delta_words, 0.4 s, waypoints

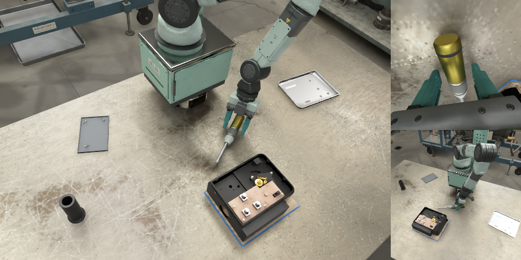R 201 806 628, -14 94 -31, 91 0 -43, 56. Camera 829, 6 80 60, 100 -8 0

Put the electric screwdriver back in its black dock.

R down 5 cw 1 close 38
